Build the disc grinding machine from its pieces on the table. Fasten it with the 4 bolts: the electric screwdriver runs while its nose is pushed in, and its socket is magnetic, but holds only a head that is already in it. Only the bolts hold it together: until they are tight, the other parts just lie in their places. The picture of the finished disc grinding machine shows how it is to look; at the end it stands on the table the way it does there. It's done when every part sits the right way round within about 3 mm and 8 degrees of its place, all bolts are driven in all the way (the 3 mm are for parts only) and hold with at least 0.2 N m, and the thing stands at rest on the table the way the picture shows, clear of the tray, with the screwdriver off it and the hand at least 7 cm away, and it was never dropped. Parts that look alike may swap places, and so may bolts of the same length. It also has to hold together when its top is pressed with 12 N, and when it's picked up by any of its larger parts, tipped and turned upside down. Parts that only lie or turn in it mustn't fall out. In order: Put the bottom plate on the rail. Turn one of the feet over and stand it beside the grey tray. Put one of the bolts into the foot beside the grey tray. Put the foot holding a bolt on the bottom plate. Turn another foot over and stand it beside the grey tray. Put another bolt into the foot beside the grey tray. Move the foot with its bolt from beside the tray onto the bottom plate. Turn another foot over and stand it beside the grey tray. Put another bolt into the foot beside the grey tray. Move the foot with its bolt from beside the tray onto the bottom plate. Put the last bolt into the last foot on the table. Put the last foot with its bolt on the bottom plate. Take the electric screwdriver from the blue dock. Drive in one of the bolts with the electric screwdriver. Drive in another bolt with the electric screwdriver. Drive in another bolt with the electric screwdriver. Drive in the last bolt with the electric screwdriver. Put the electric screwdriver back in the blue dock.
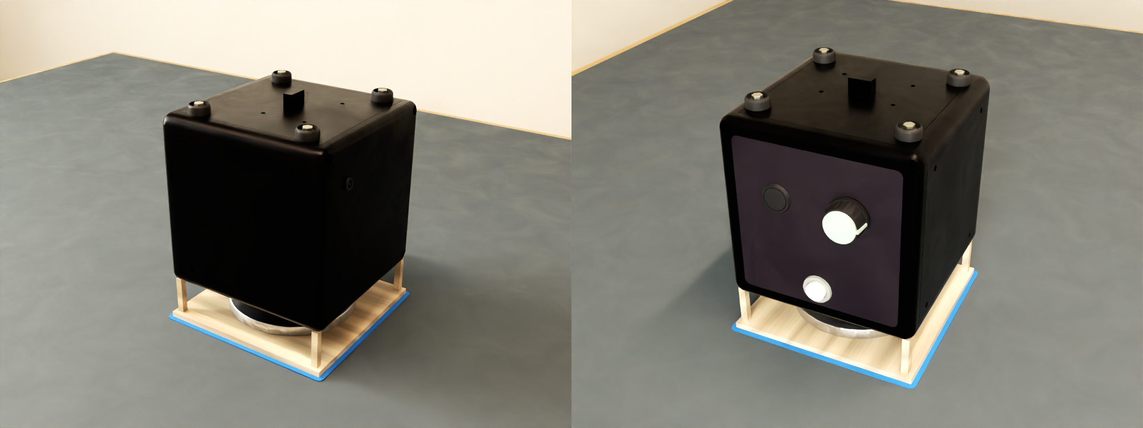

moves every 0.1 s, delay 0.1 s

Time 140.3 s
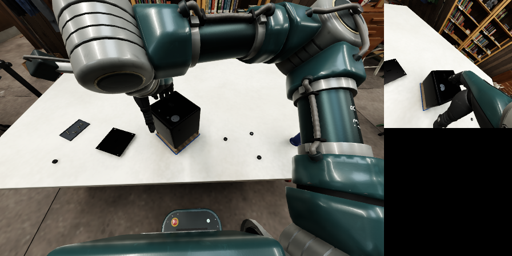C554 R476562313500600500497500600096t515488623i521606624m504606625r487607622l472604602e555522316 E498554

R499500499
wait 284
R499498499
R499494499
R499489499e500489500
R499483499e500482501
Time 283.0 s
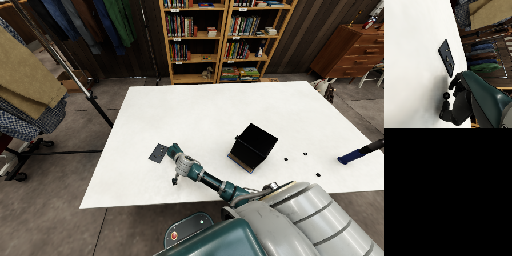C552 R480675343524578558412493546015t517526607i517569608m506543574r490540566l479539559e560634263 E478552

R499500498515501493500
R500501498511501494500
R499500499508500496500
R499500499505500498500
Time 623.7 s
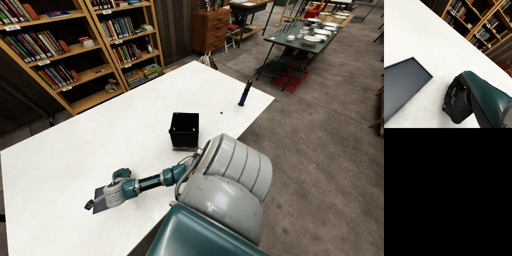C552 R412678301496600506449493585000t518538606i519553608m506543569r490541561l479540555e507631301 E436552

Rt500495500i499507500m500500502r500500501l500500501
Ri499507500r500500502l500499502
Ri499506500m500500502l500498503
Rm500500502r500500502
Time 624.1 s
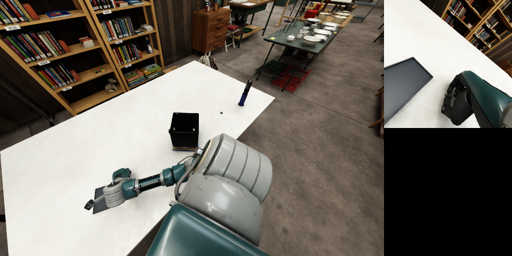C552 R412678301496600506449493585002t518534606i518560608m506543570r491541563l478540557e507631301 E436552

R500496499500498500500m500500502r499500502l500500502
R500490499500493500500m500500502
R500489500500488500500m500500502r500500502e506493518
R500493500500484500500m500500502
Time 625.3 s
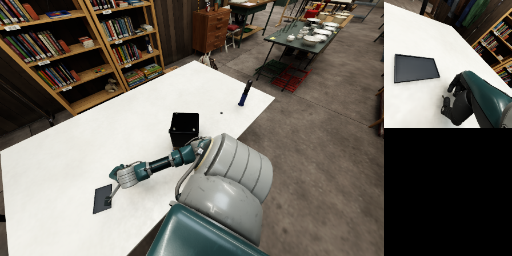C552 R411674302493600502408493540004t518533606i518561608m506543574r490540566l478539559e514622319 E436552

R500499500499481500500
R500499499500480500500
R500499499500480500500
R499498500499481500500
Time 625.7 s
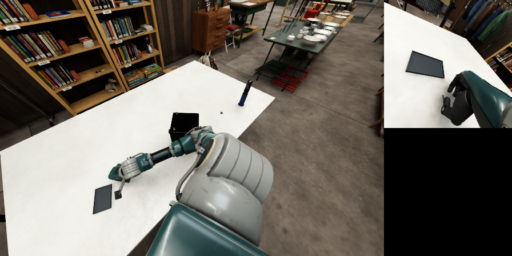C552 R410674301493600500401493512004t518533606i518561608m506543574r490540566l478539559e514615328 E436552

R500499500499481500500
R500499499499481500500
R500499499499481500500
R499498499499481500500
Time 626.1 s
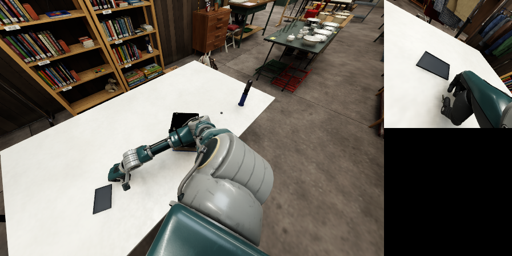C552 R410674301493600497402493484004t518533606i518561608m506543574r490540566l478539559e512608335 E436552

R500499500500481500500
R500499499500480500500
R500498499499480500500
R499498499499481500500
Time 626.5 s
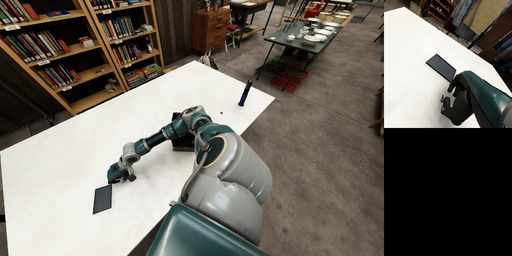C552 R410674302495600495410493457004t518533606i518561608m506543574r490540566l478539559e506599341 E436552

R500499499500481500500
R500499498500480500500
R500498498499480500500
R499498497499480500500
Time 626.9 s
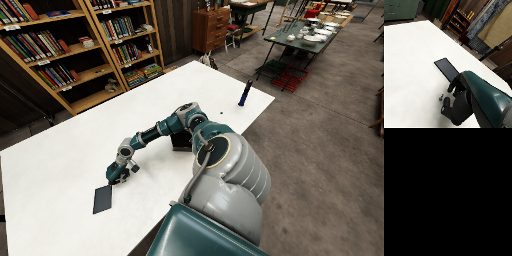C552 R410674302496600493426493433004t518533606i518561608m506543574r490540566l478539559e501596342 E436552

R499498498500481500500
R500499498500481499500
R500499499500480499500
R500499498500480500500
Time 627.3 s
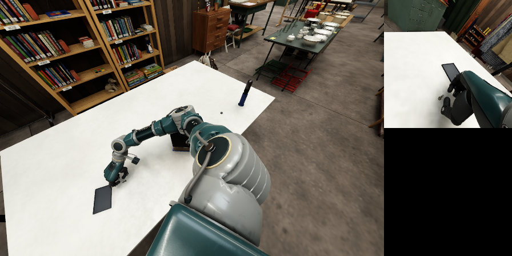C552 R409673301499600492447492415004t518533606i518561608m506543574r490540566l478539559e496597340 E436552

R500499499500481500500
R500499499500481499500
R500498498500481499500e477497492
R500499498501481500500
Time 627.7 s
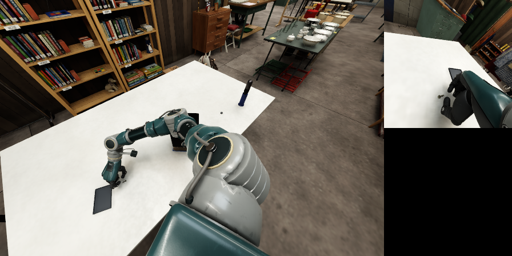C552 R409673301502600491474492404004t518533606i518561608m506543574r490540566l478539559e488598336 E436552

R500499499501481500500
R501499499500480499500
R500498499500480499500
R500499499501481500500
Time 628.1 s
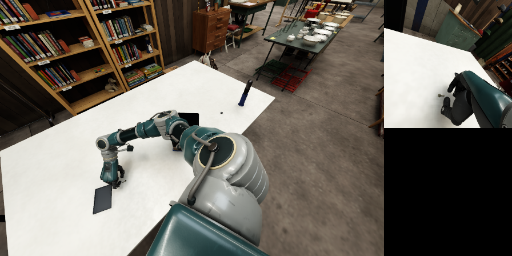C552 R409673301504600492498492400004t518533606i518561608m506543574r490540566l478539559e479597332 E436552

R500499498501481500500
R501499498500481499500
R500498499500481499500
R501499499501481499500
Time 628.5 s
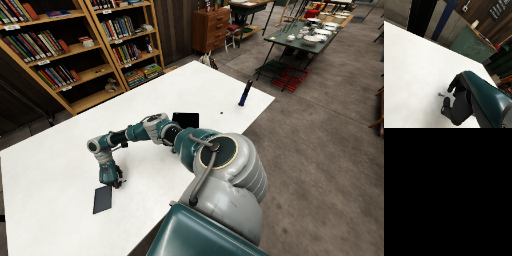C552 R409672301507600494530492405004t518533606i518561608m506543574r490540566l478539559e471596327 E436552

R501499498501484500500
R501498498500489500500
R501499499500493500500
R501500499501496500500
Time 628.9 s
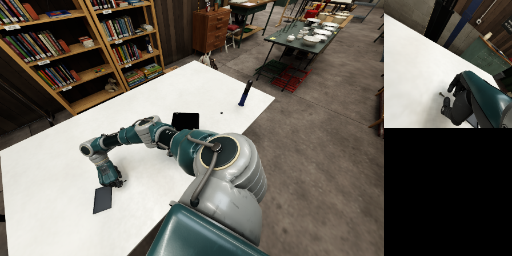C552 R410672301508600496548492412004t518533606i518561608m506543574r490540566l478539559e465595323 E436552

R501500499501498500500
hold
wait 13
R501499499499500501500
R502500499498502503500e505499506
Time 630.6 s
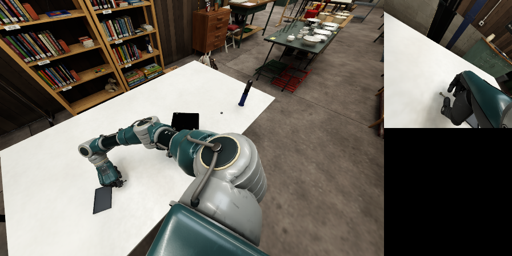C552 R410672301508600496551493414004t518533606i518561608m506543574r490540566l478539559e464595322 E436552

R503502499496504507500
R505503499494506510500
R506504499492507512500
R506504499492507514500
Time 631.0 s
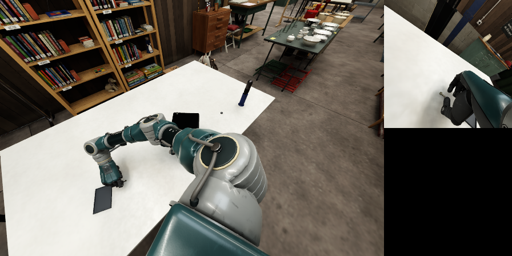C552 R410673301499600491547492412004t518533606i518561608m506543574r490540566l478539559e470596327 E436552

R506504499492507514500
R506503499493507513500
R505503499494507512500
R504504499496505509500
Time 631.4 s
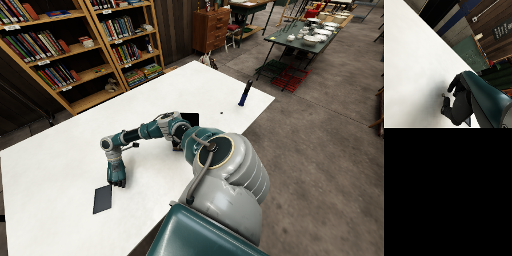C552 R412675301478596481540491409004t518533606i518561608m506543574r490540566l478539559e484599333 E436552

R503506499498503506500
R501506498
R500505499499501501500
R500504499
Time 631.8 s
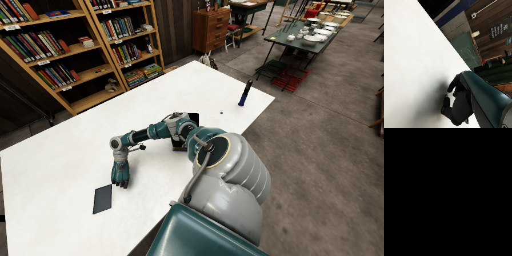C552 R412676301468592479536491407004t518533606i518561608m506543574r490540566l478539559e490602334 E436552

R501504499
hold
Rt500499501
Rt500500501i500499500
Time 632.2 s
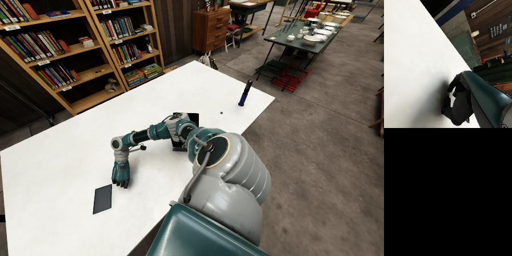C552 R412678301467592478535490407003t517534605i518561608m506543574r490540566l478539559e489602334 E436552

Rt500504501i500495500
hold
Ri501495500
Ri501495500
Rt501497500i500499499
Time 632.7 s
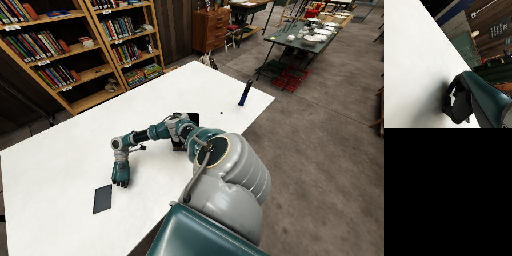C552 R412678301468592478535490407000t517537606i518557608m506543574r490540566l478539559e489602334 E436552

Rt501500498i500498498m500500499r500500499l501500499
Rt501501498i500498498m500500497r500500497l501500497
Rt501502499i500497499
Rt501502500m500500497r500500497
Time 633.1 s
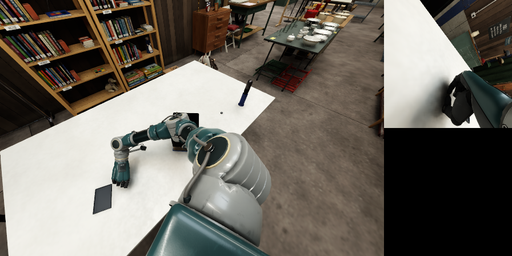C552 R412678301468592478535490407000t517536604i519556607m507543572r490540564l479539557e489603334 E436552

Rm500500497r500500497l500500498
R501491499t501503500m500500497l500500498
R501479499m500500497r500501497l500501498e502489509
R500478499t500504499i500497499m500500497l500501498
R500489499i501496498m500500497r500501498
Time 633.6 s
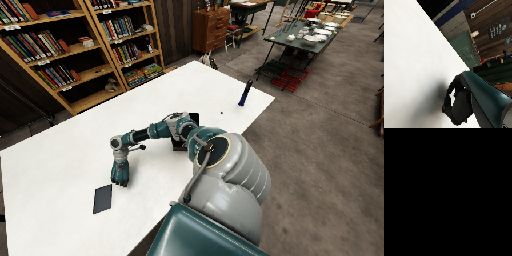C552 R412676301468592478535490407000t518536606i519555607m507543569r490540561l479540555e490601335 E436552

Rt500502499r500501498l500501498
Rm500501498
Ri500497499r500501499
hold
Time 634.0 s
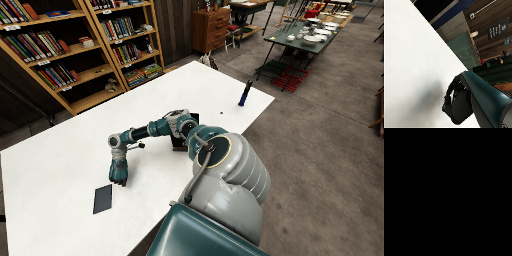C552 R412672301468592478535490407000t518538605i519554607m507544565r490541558l478541552e491599336 E436552

hold
Rt501503499
hold
Rm500500501l501500501
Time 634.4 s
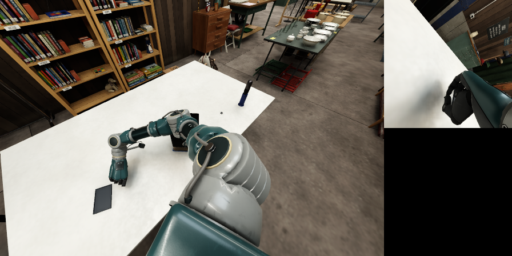C552 R412672301468592478535490407000t518538605i519554607m507544564r490542558l478541552e491599336 E436552

Rt500503499
Rr500500501
Ri501497499m500500501
Rl500499501
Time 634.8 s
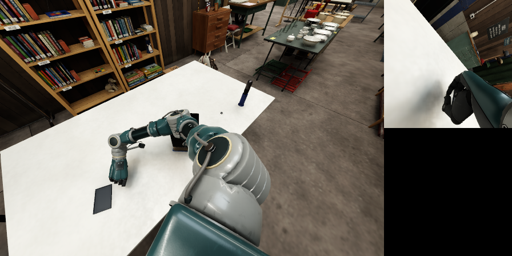C552 R412672301468592478535490407000t518538606i519554607m507544565r490542558l479541553e491599336 E436552

Rm500500501
hold
Ri500496498
hold
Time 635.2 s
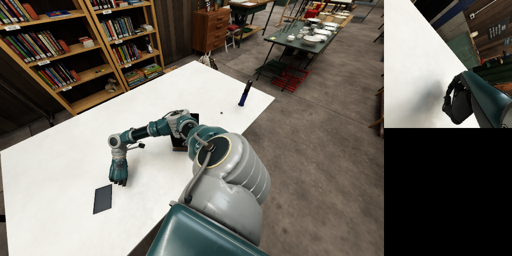C552 R412672301468592478535490407000t518538606i520554608m507544566r490542559l479540554e491599336 E436552

hold
hold
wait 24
Rt501503499
hold
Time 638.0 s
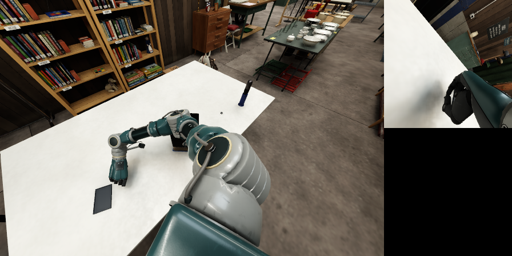C552 R412672301468592478535490407000t518538606i519553608m507544566r490542559l478540554e491599336 E436552

Re501506497
Re503513492
R501499498e504518488
Re504518487
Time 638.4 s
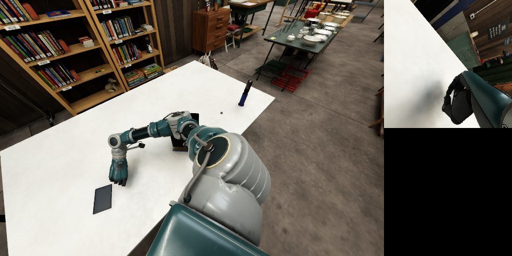C552 R412672301468592478535490407000t518538606i519553608m507544566r490542559l478540554e492602335 E436552

Re503518486
Re502518485
Re501518484
Re500515485
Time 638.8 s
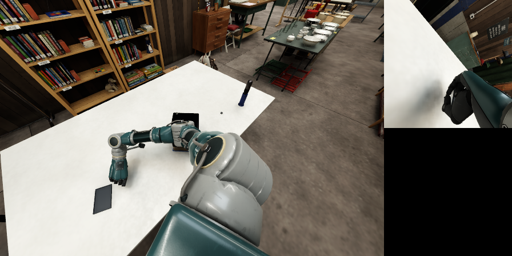C552 R412672301468592478535490407000t518538606i519553608m507544566r490542559l478540554e494609329 E436552

hold
hold
hold
hold
hold
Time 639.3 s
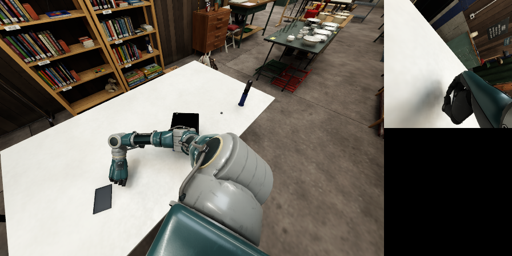C552 R412672301468592478535490407000t518538606i519553608m507544566r490542559l478540554e494613325 E436552

hold
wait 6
R501495500501502499500
R503488501501507498500l500501499
R504481503501511497500i500497499
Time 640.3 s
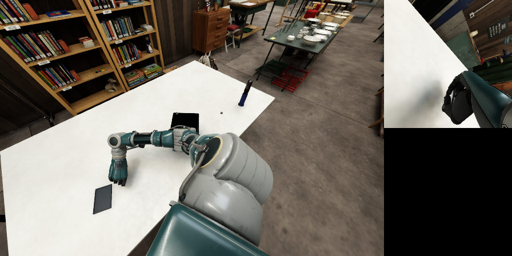C552 R412670301468593480533491406000t518538606i519553608m507544566r490542559l478540554e494613326 E436552

R505477504501513496500t500502499i500498499
R504475505501514496500l501500501
R504475505501515496500m500500501r500500501l501499501
R504475505501515496500
